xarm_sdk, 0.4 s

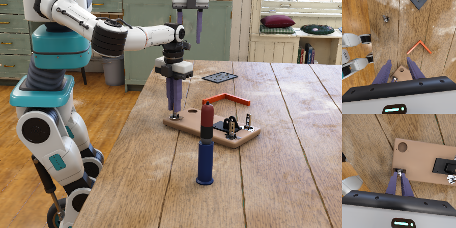R 435 -240 66, 4 4 -100, 69 -72 0, 15. L 508 -10 248, 0 0 -100, 100 0 0, 56. Base. Camera 300 -1710 619, 8 93 -36, 100 -8 1
right.set_servo_cartesian([434.7, -239.8, 66.0, -179.9, -3.0, 43.9])
right.set_gripper_position(98)
left.set_servo_cartesian([507.8, -9.6, 248.0, 180.0, -0.1, 90.0])
left.set_gripper_position(371)
base.move(0.0, 0.0, 0.0)

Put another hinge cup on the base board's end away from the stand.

right.set_servo_cartesian([436.3, -238.1, 59.5, -180.0, -0.1, 43.9])
right.set_gripper_position(0)
left.set_servo_cartesian([507.7, -9.9, 248.1, 180.0, -0.1, 90.0])
base.move(-0.2, 0.0, 0.0)
